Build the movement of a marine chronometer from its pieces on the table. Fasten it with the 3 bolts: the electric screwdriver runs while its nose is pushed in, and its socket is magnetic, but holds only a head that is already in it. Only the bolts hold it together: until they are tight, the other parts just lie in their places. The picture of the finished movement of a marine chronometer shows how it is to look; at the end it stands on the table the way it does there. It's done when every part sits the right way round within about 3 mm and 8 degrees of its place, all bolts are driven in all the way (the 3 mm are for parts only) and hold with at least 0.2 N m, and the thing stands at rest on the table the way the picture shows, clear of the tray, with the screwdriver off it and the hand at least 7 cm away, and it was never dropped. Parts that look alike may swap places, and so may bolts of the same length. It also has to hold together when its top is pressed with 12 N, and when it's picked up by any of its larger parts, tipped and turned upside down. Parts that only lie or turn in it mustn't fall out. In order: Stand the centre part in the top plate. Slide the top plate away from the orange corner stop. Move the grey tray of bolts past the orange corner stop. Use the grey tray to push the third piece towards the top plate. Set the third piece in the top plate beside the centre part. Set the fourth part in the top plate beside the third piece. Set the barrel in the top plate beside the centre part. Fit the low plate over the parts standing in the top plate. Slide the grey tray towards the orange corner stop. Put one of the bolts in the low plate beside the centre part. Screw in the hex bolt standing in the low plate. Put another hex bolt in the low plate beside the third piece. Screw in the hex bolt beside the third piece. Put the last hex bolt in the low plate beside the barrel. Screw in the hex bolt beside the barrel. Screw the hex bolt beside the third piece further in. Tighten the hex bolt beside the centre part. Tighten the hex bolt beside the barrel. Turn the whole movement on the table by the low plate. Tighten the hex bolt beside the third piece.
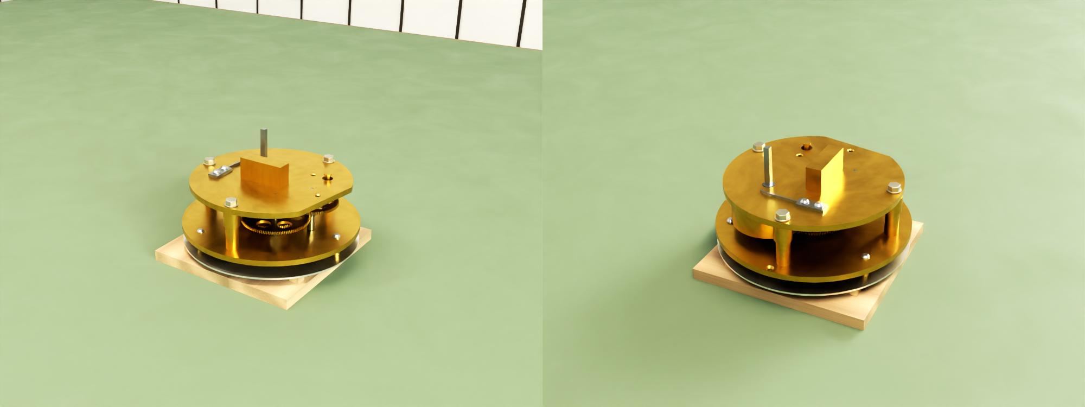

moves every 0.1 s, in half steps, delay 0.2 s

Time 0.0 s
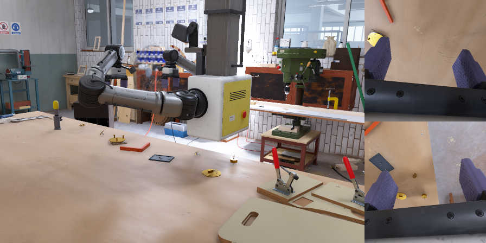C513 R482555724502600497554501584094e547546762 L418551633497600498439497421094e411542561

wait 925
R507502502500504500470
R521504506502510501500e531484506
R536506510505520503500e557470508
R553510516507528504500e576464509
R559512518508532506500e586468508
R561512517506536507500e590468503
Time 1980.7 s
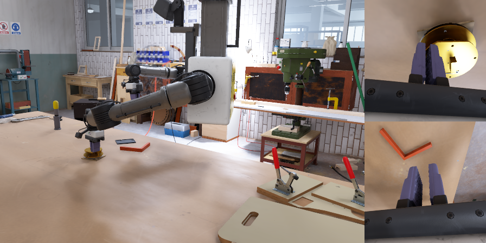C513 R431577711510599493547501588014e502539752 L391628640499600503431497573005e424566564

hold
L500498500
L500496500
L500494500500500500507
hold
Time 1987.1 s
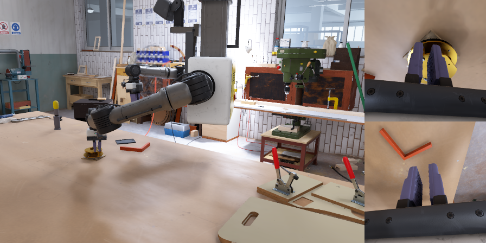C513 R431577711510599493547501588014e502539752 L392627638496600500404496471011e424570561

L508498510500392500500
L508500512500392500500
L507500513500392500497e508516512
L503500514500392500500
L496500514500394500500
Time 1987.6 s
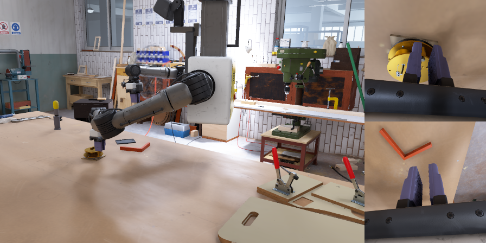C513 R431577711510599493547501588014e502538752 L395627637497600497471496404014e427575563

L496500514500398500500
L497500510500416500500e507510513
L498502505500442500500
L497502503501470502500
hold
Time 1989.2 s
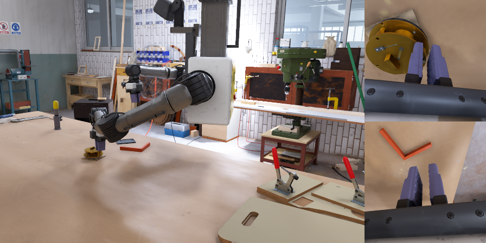C513 R431577711510599493547501588014e502539752 L396628639501600496562497421011e430579568

L500500500500500500497
hold
L500500500500504500500
L503500497500524500500
L500500500500500500507
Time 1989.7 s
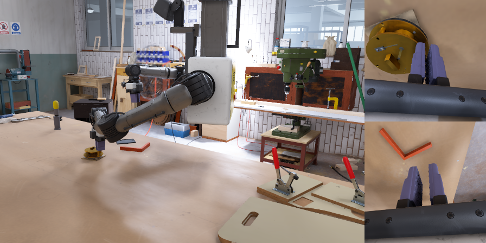C513 R431577711510599493547501588014e502539752 L396628639501600496561497421006e430579568

L499500503500486500507
hold
L500500500
hold
hold
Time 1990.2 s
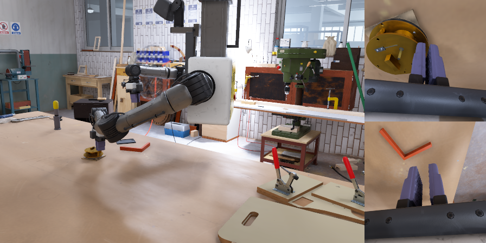C513 R431577711510599493547501588014e502539752 L396628639501600496561497421005e430579568

hold
hold
hold
hold
hold
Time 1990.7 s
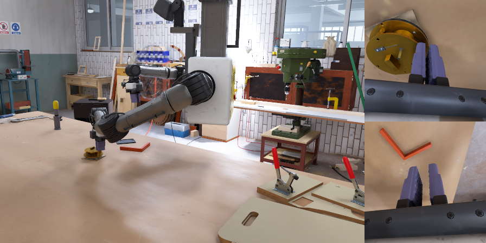C513 R431577711510599493547501588014e502539752 L396628639501600496561497421005e430580568

hold
hold
L502500499500512500500
L503500497500534500500
L504500494500562500500
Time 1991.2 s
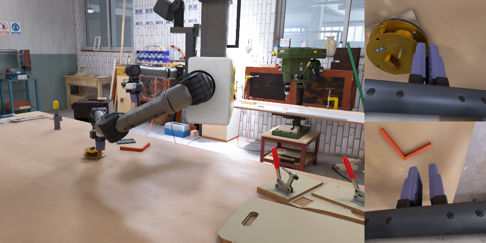C513 R431577711510599493547501588014e502539752 L396628639500600496560497420005e430580568

L505500490499588498500
L502500487499602498500e488480483
L499502485500606500500
L497500486500606500500
L495500487500608500500
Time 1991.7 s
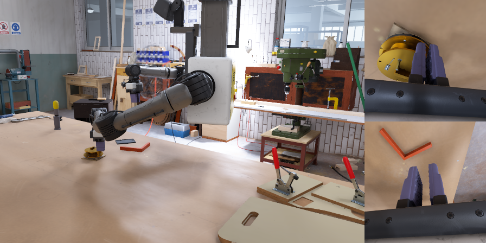C513 R431577711510599493547501588014e502539752 L395628638499600496494496400005e428577565

L492500488500606500500e488478489
L490500491500608500500
L488500491500608500500
L487500494500606500500
L486500496500606500500
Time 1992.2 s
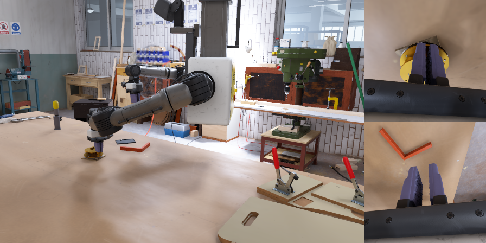C513 R431577711510599493547501588014e502539752 L393628637496600499413497450005e425572561

L485500499499606503500e494478506
L486500503499608503500
L487500505500606500500
L489500506500594500500
L493500505500574500514
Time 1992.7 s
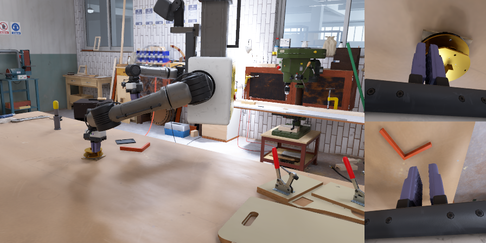C513 R431577711510599493547501588014e502539752 L391628639497600502410496544005e424567562

L497500503500546500505
hold
L500500500501504502500
L500500500501500502497
L500500500500500500497
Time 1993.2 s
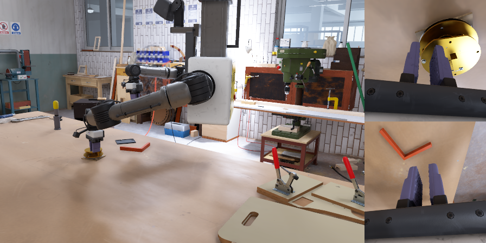C513 R431577711510599493547501588014e502539752 L391628640499600503440497580019e424566564

hold
L500498500
L500494500
L500494500500500500505
hold
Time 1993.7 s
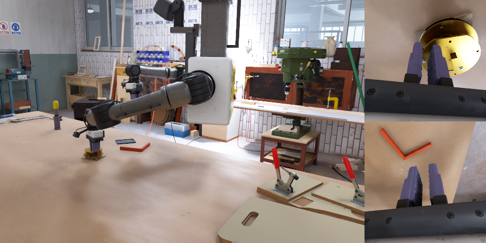C513 R431577711510599493547501588014e502539752 L391628640498600503440496580012e424566564

hold
hold
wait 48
L500500500500500500497
L499500498500486500500
L501498496499464498500e499498496
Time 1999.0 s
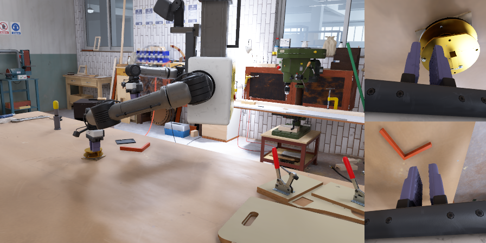C513 R431577711510599493547501588014e502539752 L391628640498600503440496580017e423566564

L506498494499436498500
L511498494500410500500
L515502495500396500497
L514500497500392500500e502510489
L513500500500390500500
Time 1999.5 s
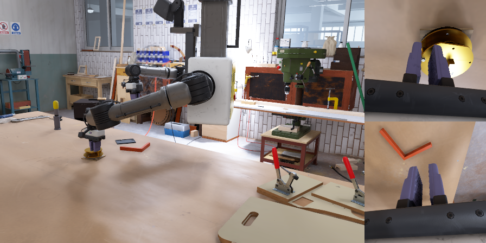C513 R431577711510599493547501588014e502539752 L391627639498600502412497546014e424567562

L511500502500390500500
L513502506500390500500
L512500511500390500500e508514506
L510500511500390500503
L507500513500390500500
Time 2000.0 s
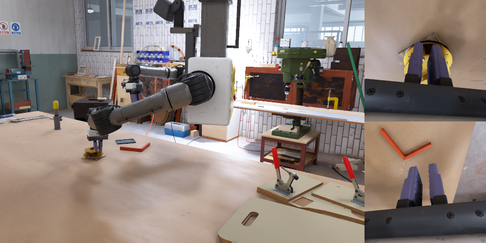C513 R431577711510599493547501588014e502539752 L393627637496600499413496451011e425571561

L505502513500390500500
L503500514500392500500e507514514
L500500513500392500503
L496500512500392500497
L498500511500404500500
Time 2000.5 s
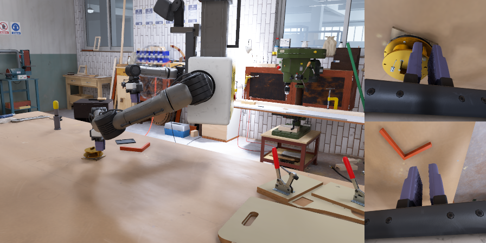C513 R431577711510599493547501588014e502539752 L395627638498600497485497401013e427576564

L497500510500426500500
L498502505500456500500
L499502503501482502500
L500504500
L499504498500500500500
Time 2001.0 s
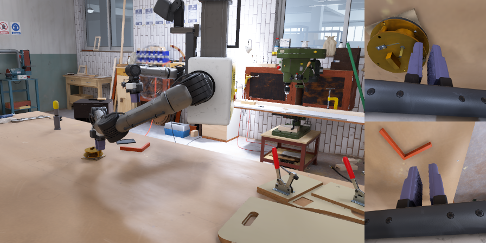C513 R431577711510599493547501588014e502539752 L396627640501600496563497422011e430579568

L499504498
L500502500500500500497
hold
hold
hold
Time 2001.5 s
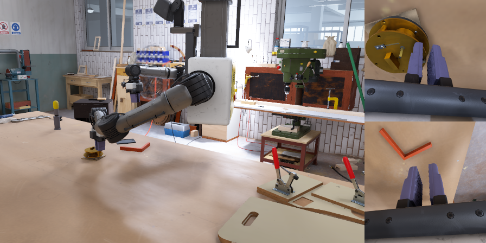C513 R431577711510599493547501588014e502539752 L396628640500600497566497425011e430580568

hold
L500500500500500500497
hold
hold
hold
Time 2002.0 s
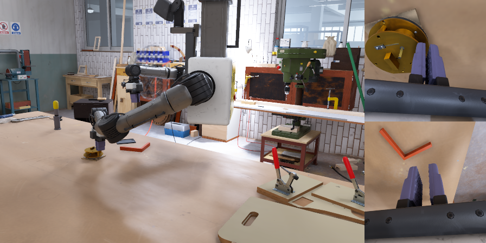C513 R431577711510599493547501588014e502539752 L396628640500600497566497425005e430580568

L499500498500514500500
L501500496500536500507e493488492
L504500492500564500500
L504500488500590500500
L504500486500604500500
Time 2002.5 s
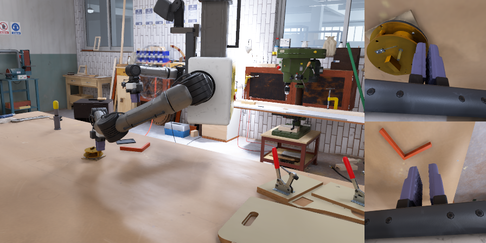C513 R432577711510599493547501588014e502539752 L396628639500600497557497418005e429579567

L501500485500608500500e487480481
L498500484500610500500
L495500485500610500500
L493500487498608501500
L490500489498610501500
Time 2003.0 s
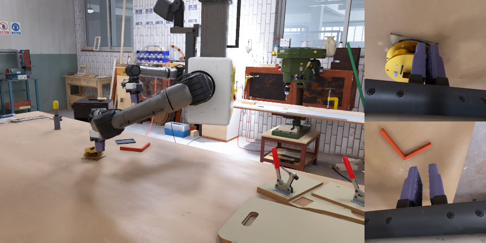C513 R431577712510599493547501588014e502539752 L394628637497600499460497409005e427575562

L488500491497610499500e491476499
L487500494500610500500
L486500496500610500500
L485500499500610500500
L486500503500608500500
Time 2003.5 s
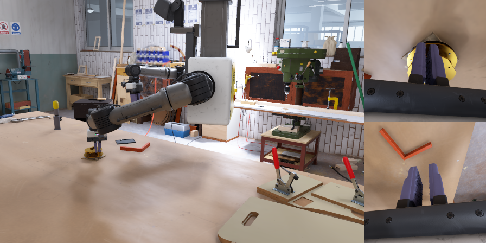C513 R431577711510599493547501588014e502539752 L392628638497600500403497475005e424570561

L487498505501608502500e496480512
L489498506501596502500
L493498505500574500514
L497498503500546500505
L498498501500520500500
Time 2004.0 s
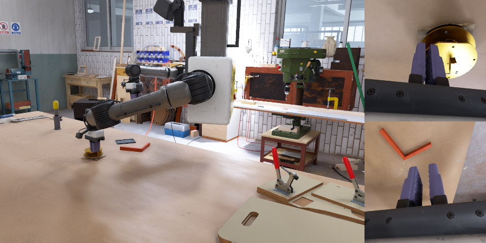C513 R431577711510599493547501588014e502538752 L391628640499600503429497571005e424566564

hold
L500500500500500500497
hold
hold
L500498500
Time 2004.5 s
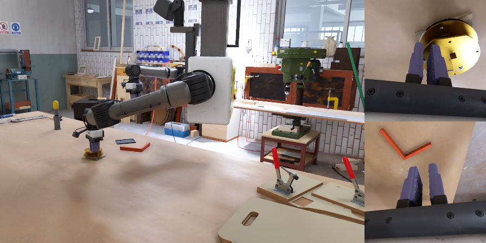C513 R431577711510599493547501588014e502538752 L391628640499600503440497580010e424566564

L500496500
L500496500
hold
hold
L500500500500500500505
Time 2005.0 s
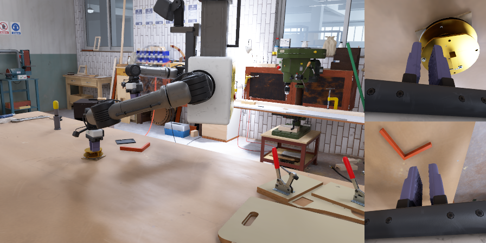C513 R431577711510599493547501588014e502538752 L391628640499600503440497580015e423565564

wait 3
L500500500500500500497
hold
hold
L500500500500500500507
hold
hold
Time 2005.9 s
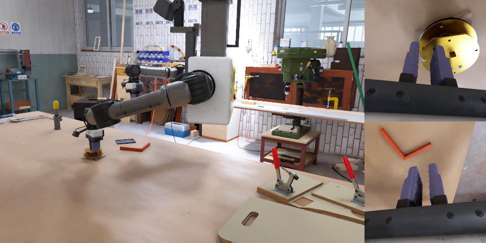C513 R431577711510599493547501588014e502538752 L391628640499600503440497580020e423565564

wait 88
R500500500500500500518
R498506501500496500500 L500490500
R495514504500488500500 L500474500
R488524508499480503500 L498464494500496500500
R484532510499472503500 L498460488500490500500
R482538509499468503500 L501466478500482500500
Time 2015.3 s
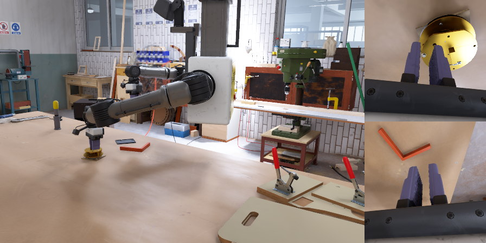C513 R431578712510599493544501590014e502539752 L391625640499600503440497580017e423564564

R482542509499464503500 L503474467500472500500
R484542508499464503500 L505480460499466498500e493488456
R482542510499464504500 L506478457499462498500
R482540510499464504500 L504478458499462498500
R481540511499466504500 L502480459499462498500
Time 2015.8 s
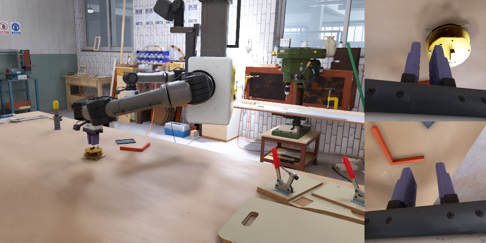C513 R427588714510599495516503599032e500543751 L391617634499600503426497567017e421561555

R481542511499466503500 L502482459499464498500
R482542510499464503500 L504480458499464498500
R482540510501464502500 L504478458499462498500
R482540510501464504500 L502478459499462498500
R481540511499464504500e489508493 L502478459499462498500
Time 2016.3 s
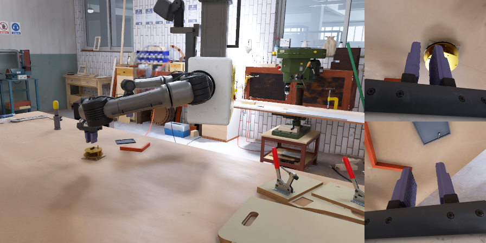C513 R422600717508600497479504598032e497548749 L391611621499600502406498534017e421559544

R482540510499466503500 L502480457499464498500
R483540512501466502500 L504480456499464498500
R485542512501464502500 L504478456499462498500
R484540510501464504500 L504478458497462499500
R482540510501466504500 L502480459497464497500e506484464
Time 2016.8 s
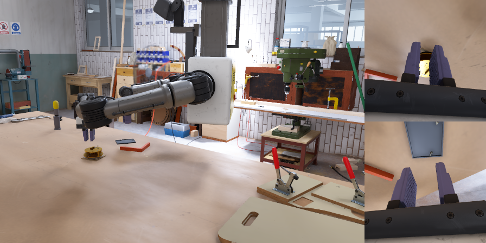C513 R418611720506600500449504586032e494551747 L391605609499600502400499500017e422557532

R481540511501466502500 L502480459499464496500
R481538511501464502500 L502480457499462498500
R482540510501464502500 L502480459497462499500
R482540510501466502500 L502478459497464499500
R485534512501472502500 L504478458499464498500
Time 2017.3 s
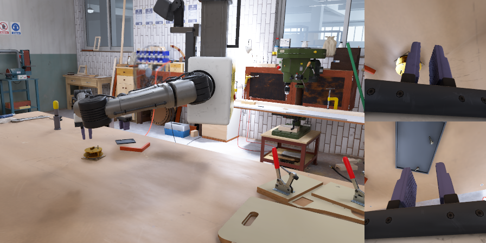C513 R414622723504600502424502564032e490556744 L391600597501600500406501466017e424554522

R487526507501478502500 L504480456499462498500
R492516503501486502500 L504480458497462499500
L504478458497464499500
R501500502 L504478458497464499500
L504480456497462497500
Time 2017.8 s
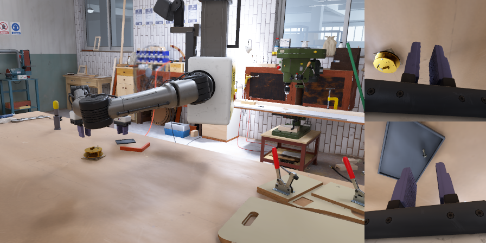C513 R412629725502600503412501547032e487559741 L392594585502600499423501436017e428552512

L504480456499462496500
L501480455499464498500
L501480455497464499500e518482466
L502478459497462499500
L500478460497462499500
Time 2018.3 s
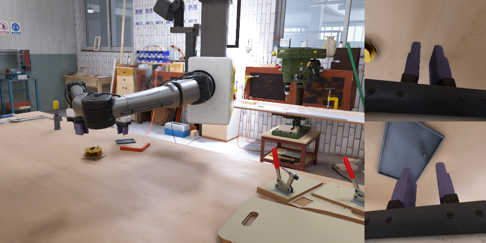C513 R412629725502600503412501547032e488559741 L393589572504600499449501414017e432550503

L502480459497464497500
L504480456497464497500
L504478456497462499500
L504478456497462499500
L504480458497464499500
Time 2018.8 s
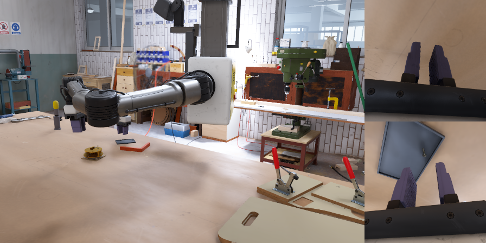C513 R412629725502600503412501548032e488560741 L394583560506600498482499402017e437546495

L504482464497468499500
L503486471497474499500
L502492482497484499500
hold
hold
